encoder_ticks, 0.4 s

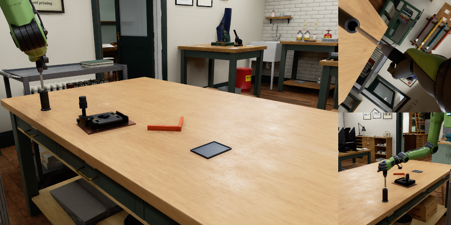R joints -13 16 98 -7 -77, 518 -297 251, 79 -60 -14, 58 80 -18, 0, tips 36 62 104, 20 35 72, 5 33 72, -9 29 68. Torso joints 908. Base. Camera -1014 -341 389, 89 -35 -29, -36 -93 -1
1905,2233,3158,1964,1170,0,36,62,104,20,35,72,5,33,72,-9,29,68,908,0,0,2048

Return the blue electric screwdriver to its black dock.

1911,2226,3103,2023,1170,0,34,64,102,20,44,56,5,42,56,-10,40,52,908,0,0,2048
